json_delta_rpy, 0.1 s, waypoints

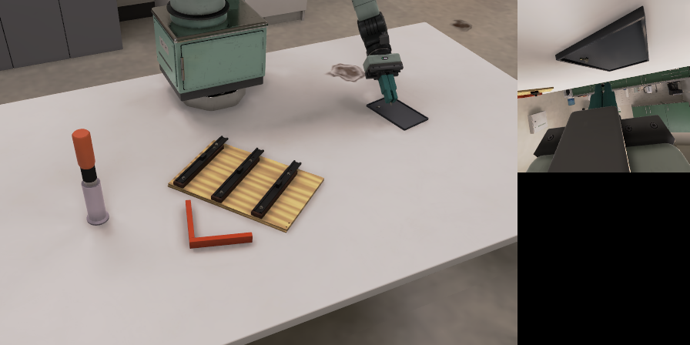R 298 411 57, 83 -19 -53, 22 97 0, 5. Camera 1382 -508 884, -70 34 -63, 42 91 2

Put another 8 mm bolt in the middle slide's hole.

{"arm": {"position": {"x": 8.0, "y": -38.4, "z": 8.3}, "rotation": {"roll": 0.9, "pitch": 4.8, "yaw": -21.7}}}
